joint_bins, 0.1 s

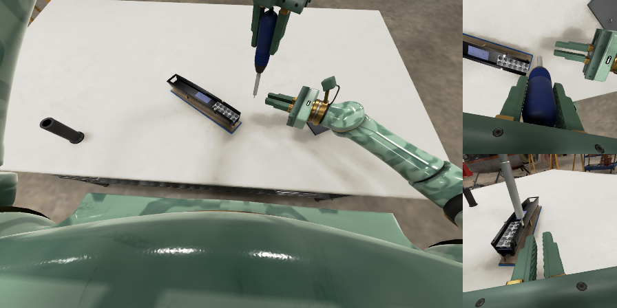R joints 36 52 -49 112 -66 23 -80, 499 -95 109, 42 89 -17, 91 -41 7, 10. L joints 119 2 -89 77 145 -117 84, 497 -45 276, 1 0 -100, -50 -86 0, 32. Torso joints 242. Base. Camera 164 3 489, 36 2 -93, 7 -100 0

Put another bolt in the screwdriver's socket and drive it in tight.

150 136 113 124 104 144 135 23 127 139 127 148 125 133 133 1 128 128 128 128
